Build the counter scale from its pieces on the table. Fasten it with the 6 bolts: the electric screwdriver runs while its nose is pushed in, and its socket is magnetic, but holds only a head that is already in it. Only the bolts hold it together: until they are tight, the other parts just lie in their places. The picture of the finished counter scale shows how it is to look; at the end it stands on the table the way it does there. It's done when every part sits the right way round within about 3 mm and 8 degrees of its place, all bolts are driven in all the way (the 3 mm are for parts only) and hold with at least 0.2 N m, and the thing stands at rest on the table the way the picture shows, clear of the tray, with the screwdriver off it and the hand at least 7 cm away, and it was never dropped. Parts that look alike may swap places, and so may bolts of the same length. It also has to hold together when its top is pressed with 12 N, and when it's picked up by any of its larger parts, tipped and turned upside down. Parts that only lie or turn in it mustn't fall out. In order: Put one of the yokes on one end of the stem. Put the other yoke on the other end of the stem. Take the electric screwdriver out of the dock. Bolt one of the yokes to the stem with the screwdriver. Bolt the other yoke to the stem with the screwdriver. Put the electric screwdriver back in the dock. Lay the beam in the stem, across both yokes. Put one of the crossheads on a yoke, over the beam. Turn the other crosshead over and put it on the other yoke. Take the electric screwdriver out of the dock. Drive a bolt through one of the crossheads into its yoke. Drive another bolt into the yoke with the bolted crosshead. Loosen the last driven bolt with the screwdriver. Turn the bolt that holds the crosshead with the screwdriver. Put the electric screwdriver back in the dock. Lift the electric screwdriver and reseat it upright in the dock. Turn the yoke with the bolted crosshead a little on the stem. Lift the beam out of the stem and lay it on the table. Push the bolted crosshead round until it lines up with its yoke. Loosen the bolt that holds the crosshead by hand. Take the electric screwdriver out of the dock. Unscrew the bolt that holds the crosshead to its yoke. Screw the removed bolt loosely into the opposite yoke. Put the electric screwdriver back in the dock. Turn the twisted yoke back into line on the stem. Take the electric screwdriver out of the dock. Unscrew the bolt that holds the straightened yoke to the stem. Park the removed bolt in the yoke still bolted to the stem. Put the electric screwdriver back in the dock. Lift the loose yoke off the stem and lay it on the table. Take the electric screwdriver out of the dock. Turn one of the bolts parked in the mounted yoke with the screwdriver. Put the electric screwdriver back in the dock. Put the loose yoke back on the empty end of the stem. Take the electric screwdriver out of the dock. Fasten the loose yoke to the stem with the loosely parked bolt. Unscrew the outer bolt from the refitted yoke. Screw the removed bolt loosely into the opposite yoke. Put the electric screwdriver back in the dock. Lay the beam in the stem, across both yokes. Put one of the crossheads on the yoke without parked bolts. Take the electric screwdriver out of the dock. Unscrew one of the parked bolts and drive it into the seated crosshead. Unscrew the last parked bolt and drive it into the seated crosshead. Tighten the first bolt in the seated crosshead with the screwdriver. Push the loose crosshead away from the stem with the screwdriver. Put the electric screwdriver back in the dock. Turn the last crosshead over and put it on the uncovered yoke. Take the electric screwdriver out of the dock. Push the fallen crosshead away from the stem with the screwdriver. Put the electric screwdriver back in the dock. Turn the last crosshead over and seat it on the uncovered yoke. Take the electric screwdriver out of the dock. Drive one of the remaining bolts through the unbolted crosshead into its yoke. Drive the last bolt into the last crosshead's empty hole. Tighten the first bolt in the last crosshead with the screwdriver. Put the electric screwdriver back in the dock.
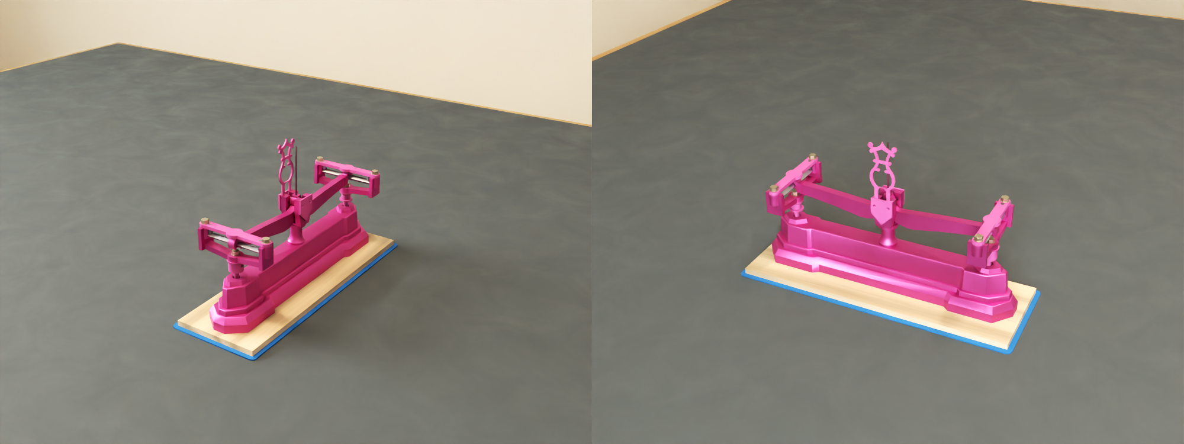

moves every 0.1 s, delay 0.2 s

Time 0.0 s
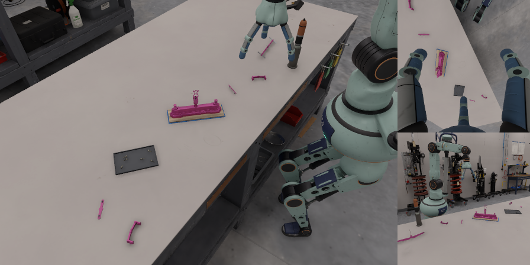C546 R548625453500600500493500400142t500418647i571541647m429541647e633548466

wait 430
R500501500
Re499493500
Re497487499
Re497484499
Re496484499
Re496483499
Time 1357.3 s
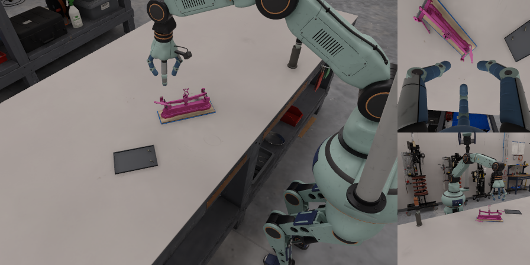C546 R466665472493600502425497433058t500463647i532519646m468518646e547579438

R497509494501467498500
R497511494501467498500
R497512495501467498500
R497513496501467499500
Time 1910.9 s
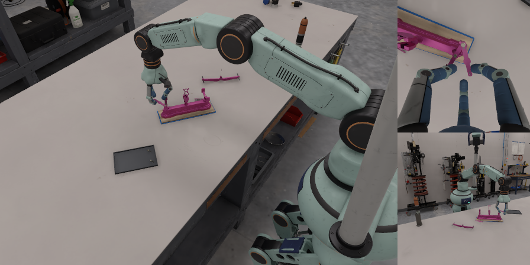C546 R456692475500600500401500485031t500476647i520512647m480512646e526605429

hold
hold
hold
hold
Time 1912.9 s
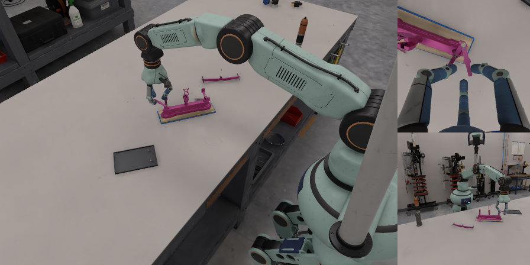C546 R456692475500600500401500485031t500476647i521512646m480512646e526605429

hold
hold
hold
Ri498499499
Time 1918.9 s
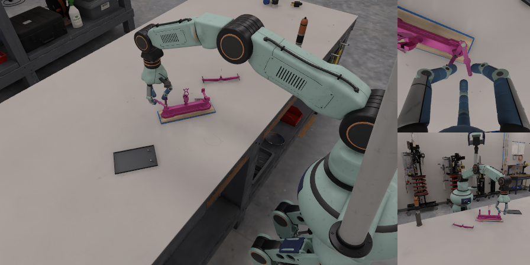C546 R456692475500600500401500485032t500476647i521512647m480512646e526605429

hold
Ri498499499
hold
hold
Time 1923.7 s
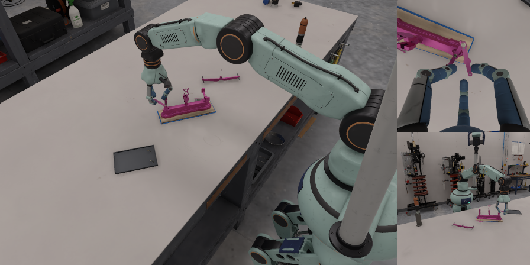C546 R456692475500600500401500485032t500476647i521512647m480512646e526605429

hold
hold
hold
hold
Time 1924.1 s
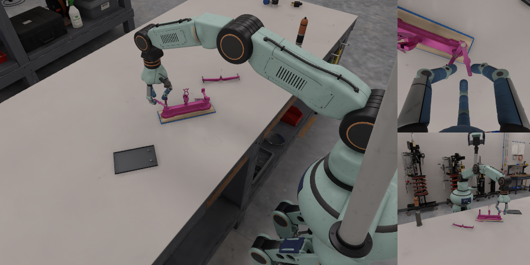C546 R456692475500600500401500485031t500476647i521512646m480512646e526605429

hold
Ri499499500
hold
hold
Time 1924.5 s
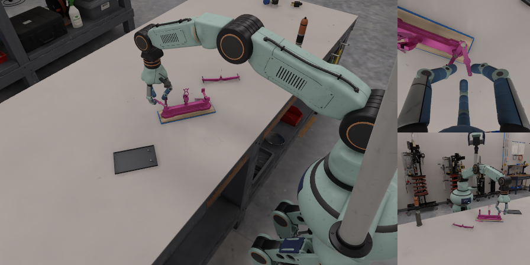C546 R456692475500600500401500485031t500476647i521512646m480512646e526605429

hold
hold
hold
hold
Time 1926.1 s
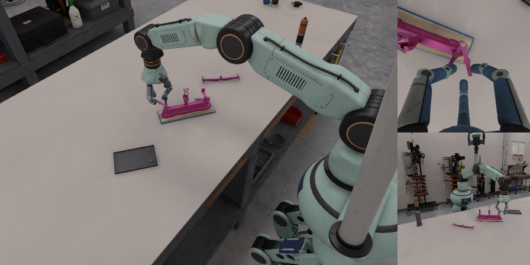C546 R456692475500600500401500486031t500476647i521512646m480512646e526605429

hold
Ri498498499
hold
hold
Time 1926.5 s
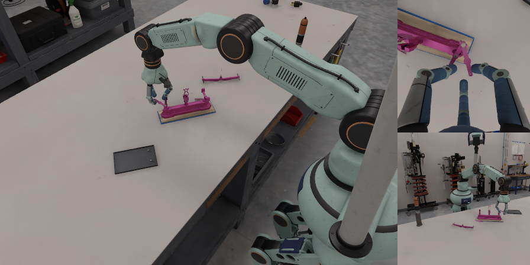C546 R457692475500600500401500487032t500476647i521513646m480512646e526605429

Ri498497500
hold
hold
hold
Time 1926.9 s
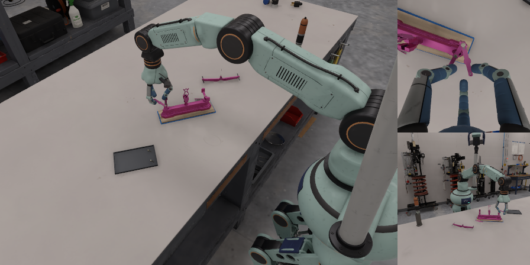C546 R457692475500600500401500487032t500476647i521512647m480512646e526605429

Rt500499500i498497499
hold
hold
Ri497497498
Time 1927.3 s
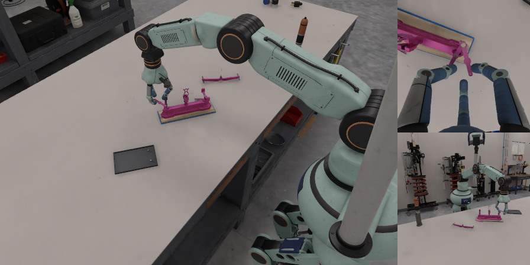C546 R457692475500600500401500487032t500476646i521512647m480512646e526605429

hold
hold
hold
hold
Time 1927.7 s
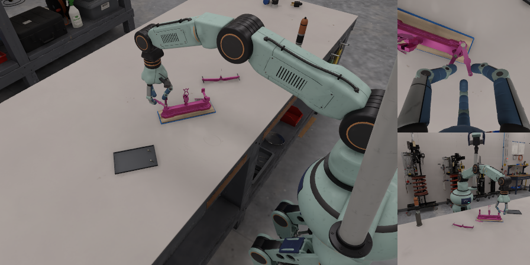C546 R457692475500600500401500487032t500476646i521512647m480512646e526605429

hold
Ri497498499
hold
hold
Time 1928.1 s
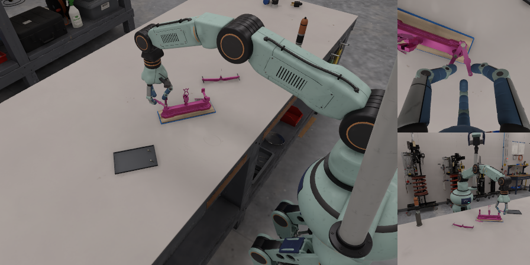C546 R457692475500600500401500487032t500476646i521512647m480512646e526605429

hold
hold
hold
Rt500499501i497497499
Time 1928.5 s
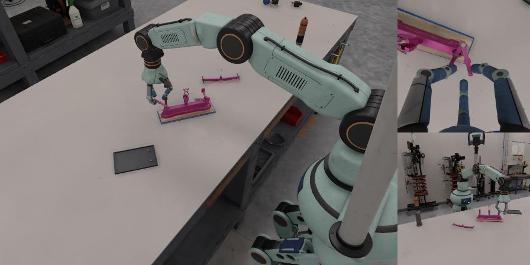C546 R457692475500600500401500487032t500476646i521512647m480512646e526605429

hold
hold
hold
hold
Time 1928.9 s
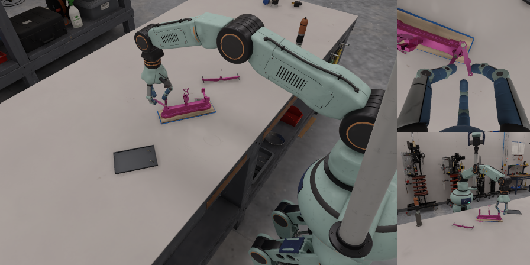C546 R457692475500600500401500487032t500476647i521512647m480512646e526605429

hold
hold
Rt500499500
hold
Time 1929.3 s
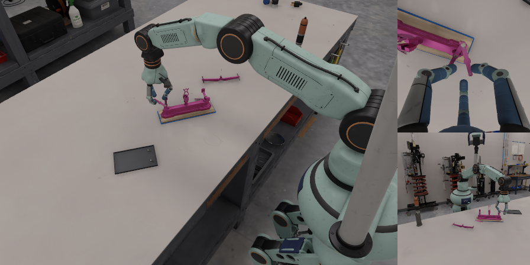C546 R457692475500600500401500487032t500476647i521512647m480512646e526605429

hold
R501500501500501500500
hold
R501500501500501500500
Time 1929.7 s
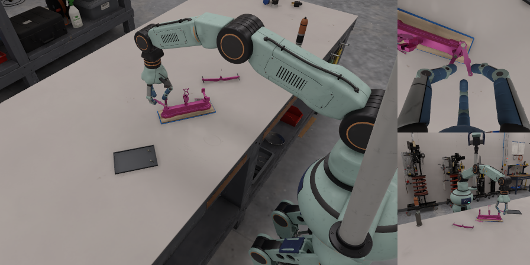C546 R457692475500600500401500487032t500476647i521512647m480512646e526604429

hold
R501500501500501500500t500500499
hold
hold
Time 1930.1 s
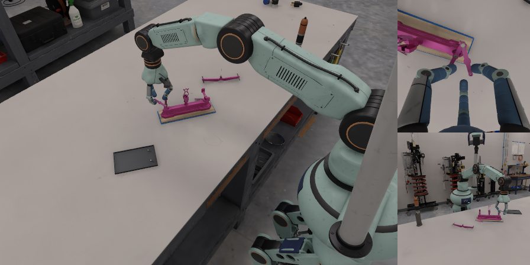C546 R457692475500600499401500489032t500476647i521512647m480512646e526604429

R500500501
hold
Rt500500501
hold
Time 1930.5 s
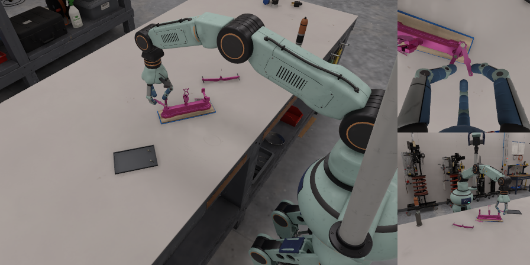C546 R457692475500600499401500489032t500476646i521512647m480512646e526605429

Ri497497498
hold
hold
hold
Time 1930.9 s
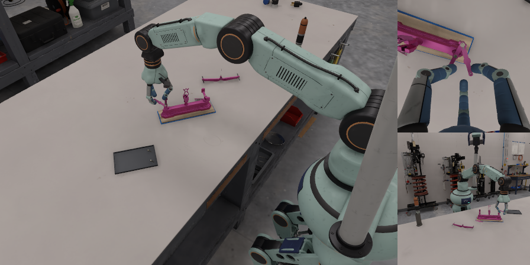C546 R457692475500600499401500489032t500476647i521512647m480512646e526605429

hold
hold
Ri496496499
hold
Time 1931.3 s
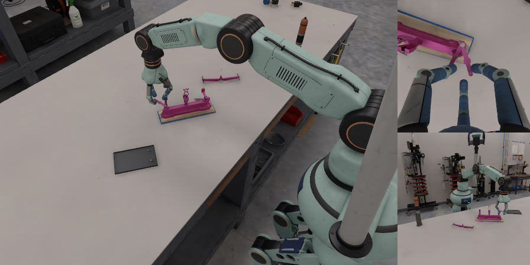C546 R457692475500600499401500489032t500476647i521512646m480512646e526605429

hold
hold
Ri496497498
hold
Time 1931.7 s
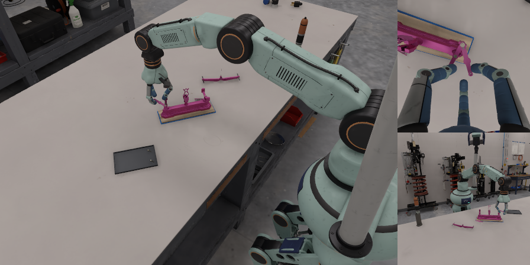C546 R457692475500600499401500489032t500476647i521512647m480512646e526605429

hold
hold
hold
hold
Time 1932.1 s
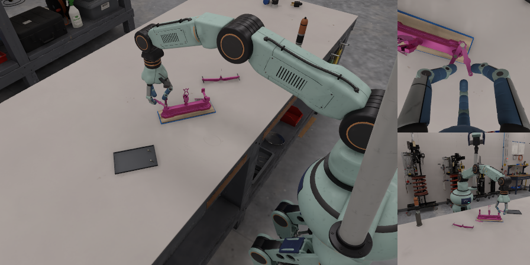C546 R457692475500600499401500489032t500476647i521512647m480512646e526605429

hold
hold
hold
hold
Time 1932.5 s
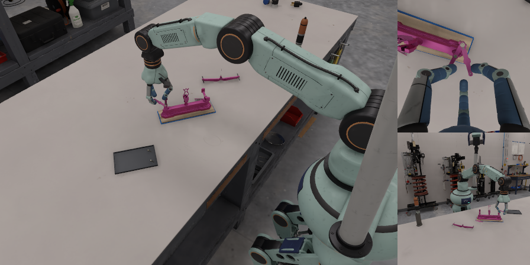C546 R457692475500600499401500489032t500476647i521512646m480512646e526605429

hold
Ri496497499
hold
hold
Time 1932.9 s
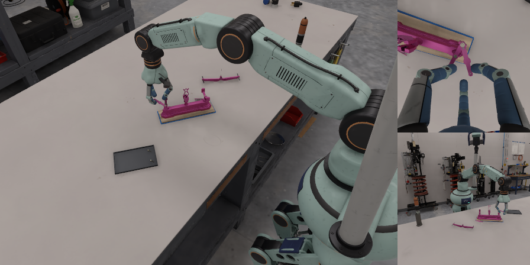C546 R457692475500600499401500489032t500476647i521512646m480512646e526605429

Ri495497498
R501500501
hold
R501500501500501500500
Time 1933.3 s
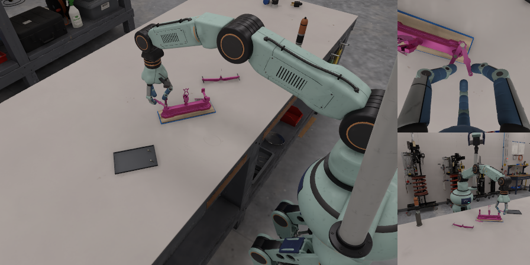C546 R457692475500600499401500489032t500476647i521512647m480512646e526605429

R501500501500502500500
hold
hold
hold
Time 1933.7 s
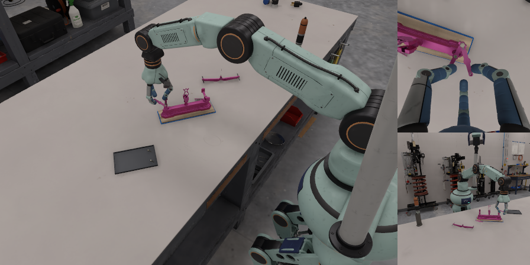C546 R457692475500600499400500491032t500476647i521512647m480512646e526604429

hold
hold
Ri496496498
hold
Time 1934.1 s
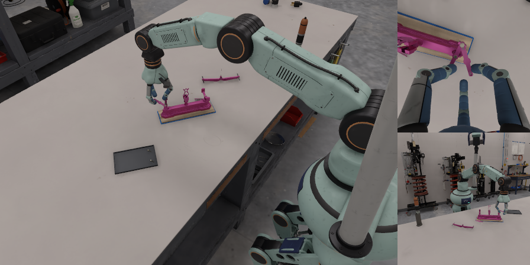C546 R457692475500600499400500491032t500476647i521512647m480512646e526604429

hold
hold
hold
hold
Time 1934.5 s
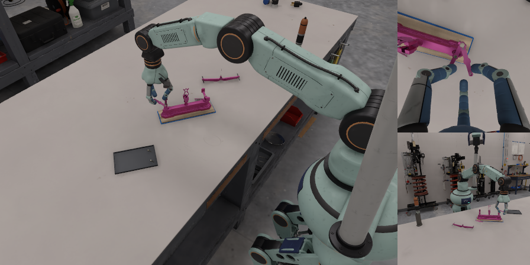C546 R457692475500600499400500491032t500476647i521512647m480512646e526604429

hold
hold
hold
hold
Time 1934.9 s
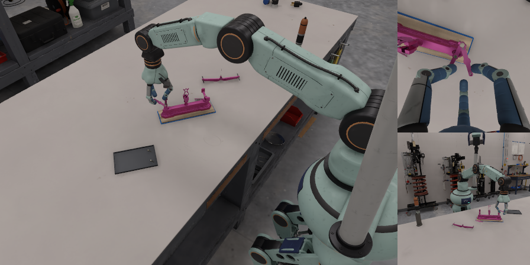C546 R457692475500600499400500491032t500476647i521512647m480512646e526604429

hold
hold
hold
hold
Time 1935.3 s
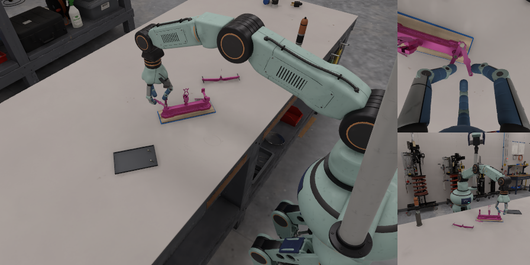C546 R457692475500600499400500491032t500476647i521512647m480512646e526604429

hold
hold
hold
hold
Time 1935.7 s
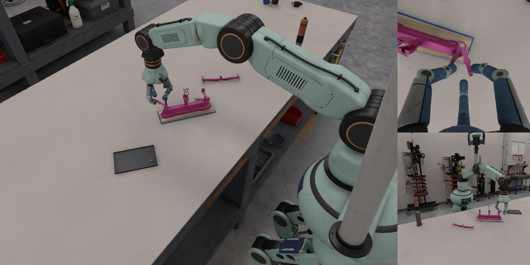C546 R457692475500600499400500491032t500476647i521512647m480512646e526604429

hold
hold
hold
hold
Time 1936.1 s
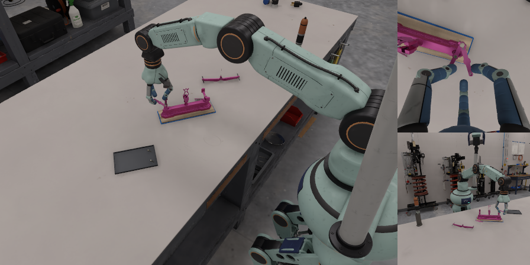C546 R457692475500600499400500491032t500476647i521512647m480512646e526604429

hold
hold
hold
hold
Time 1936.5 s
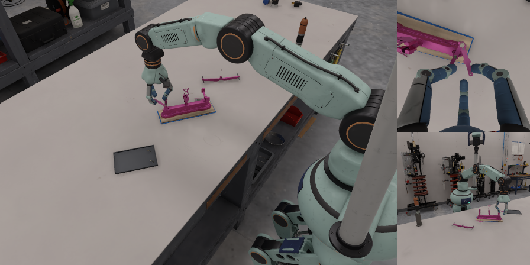C546 R457692475500600499400500491032t500476647i521512647m480512646e526604429

hold
hold
hold
R501500501500501500500
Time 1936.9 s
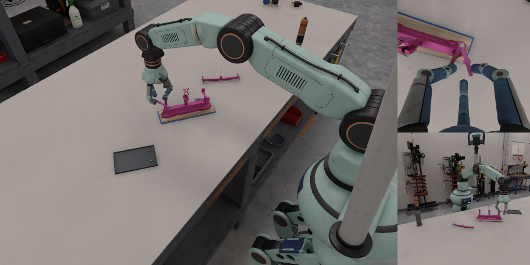C546 R457692475500600499400500491032t500476647i521512647m480512646e526604429

hold
R502499501500501500500
Ri495496498
R501500501500501500500
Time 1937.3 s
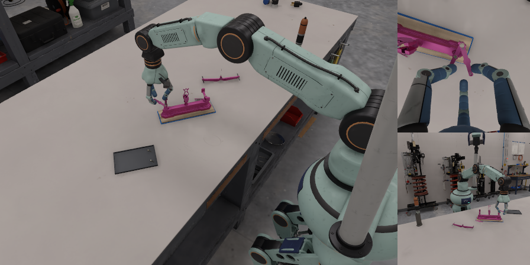C546 R457692475500600499400500492032t500476647i521512647m480512646e526604429

hold
R501500502
Ri495495497
R502500501
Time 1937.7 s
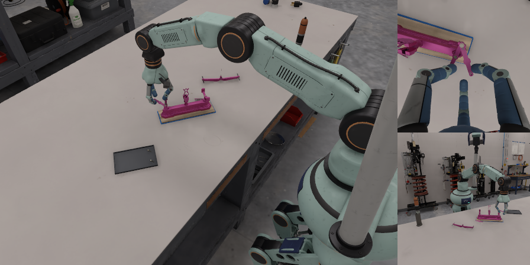C546 R457692475500600499400500493032t500476647i521512647m480512646e526604429

hold
hold
R501500501
hold
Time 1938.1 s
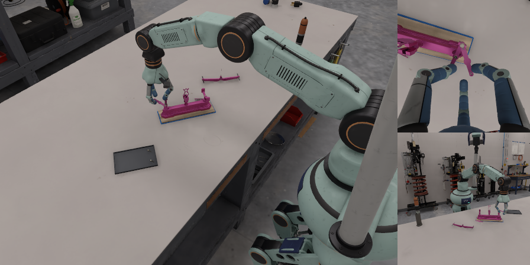C546 R457692475500600499400500493032t500476647i522513646m480512646e526604429

Ri494494498
hold
hold
hold
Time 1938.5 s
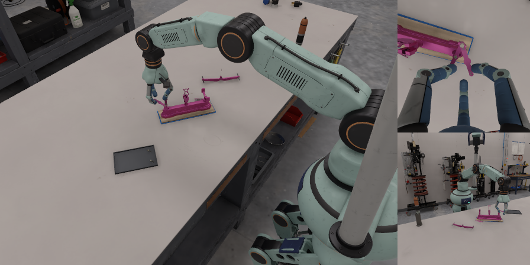C546 R457692475500600499400500493032t500476647i521512647m480512646e526604429

Ri493494497
hold
hold
hold
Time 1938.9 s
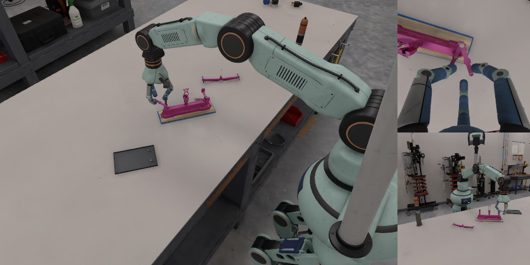C546 R457692475500600499400500493032t500476647i521512647m480512646e526604429

hold
hold
hold
hold
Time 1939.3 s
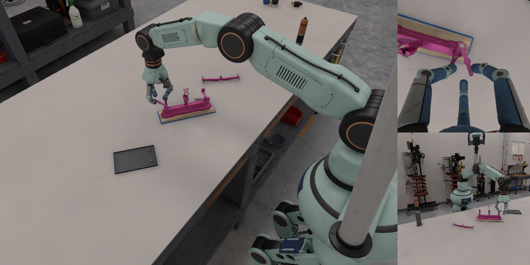C546 R457692475500600499400500493032t500476647i521512647m480512646e526604429

hold
hold
Ri493494497
hold
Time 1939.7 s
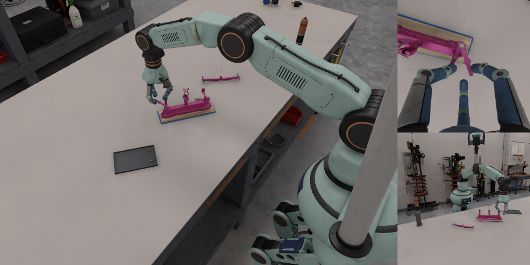C546 R457692475500600499400500493032t500476647i521512647m480512646e526604429

hold
hold
hold
hold
